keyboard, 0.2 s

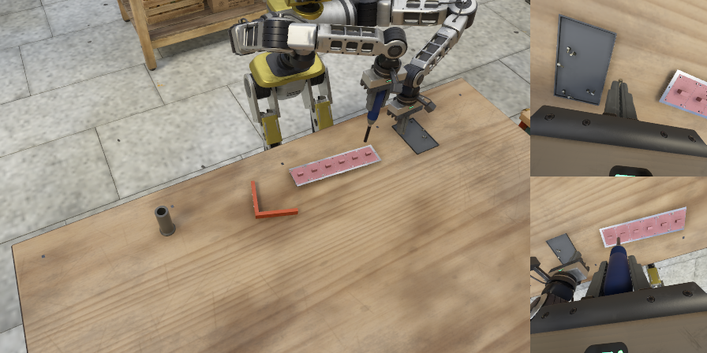R 326 852 903, 0 100 0, -94 0 -35, 32. L 471 1056 995, 8 98 -15, -87 0 -48, 2. Base. Camera 1876, 0 80 60, 100 0 0

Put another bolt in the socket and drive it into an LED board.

R> x32 L> a13 r6 s8 k3 e19 l1 x2
